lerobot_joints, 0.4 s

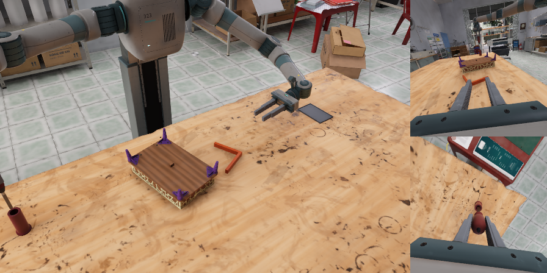R joints 102 67 -102 46 -86 93 -132, 561 -779 1010, -1 0 -100, -94 -34 1, 35. L joints 39 48 -50 75 -38 71 -96, 604 214 874, 0 -98 -19, -100 0 1, 40. Torso joints 705. Base. Camera 1458 -644 1684, -66 44 -62, 55 83 0
{"right_j1.pos": 102.2, "right_j2.pos": 67.5, "right_j3.pos": -102.3, "right_j4.pos": 46.0, "right_j5.pos": -86.1, "right_j6.pos": 92.7, "right_j7.pos": -131.8, "right_grip.pos": 28, "left_j1.pos": 39.0, "left_j2.pos": 48.2, "left_j3.pos": -49.8, "left_j4.pos": 75.3, "left_j5.pos": -38.4, "left_j6.pos": 70.8, "left_j7.pos": -95.9, "left_grip.pos": 32, "t1.pos": 705.3, "forward.pos": 0.0, "left.pos": 0.0, "turn_left.pos": 0.0}

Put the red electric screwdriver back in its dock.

{"right_j1.pos": 98.9, "right_j2.pos": 68.2, "right_j3.pos": -102.0, "right_j4.pos": 47.1, "right_j5.pos": -84.9, "right_j6.pos": 89.3, "right_j7.pos": -131.5, "right_grip.pos": 0, "left_j1.pos": 39.0, "left_j2.pos": 48.2, "left_j3.pos": -49.8, "left_j4.pos": 75.3, "left_j5.pos": -38.4, "left_j6.pos": 70.8, "left_j7.pos": -95.9, "left_grip.pos": 32, "t1.pos": 705.4, "forward.pos": 0.0, "left.pos": 0.0, "turn_left.pos": 0.0}
